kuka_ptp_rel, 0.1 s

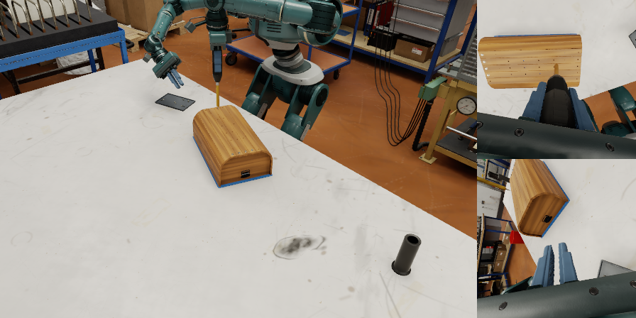R joints 65 61 -84 100 -46 48 -26, 442 -142 890, 2 85 -53, 58 -44 -68, 9. L joints 112 34 -97 93 -71 94 23, 472 138 1070, 0 0 -100, -59 -81 0, 31. Torso joints 375. Base. Camera 1225 1058 1586, -54 -59 -60, -74 67 1

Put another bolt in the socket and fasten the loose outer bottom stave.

R: PTP_REL {A1 3.16, A2 0.16, A3 -2.96, A4 1.30, A5 -3.86, A6 -0.18, A7 12.22}
R: GRIP(9.3)
L: PTP_REL {A1 -0.09, A2 2.90, A3 -0.08, A4 0.15, A5 -0.70, A6 0.69, A7 -2.65}
L: GRIP(0.0)
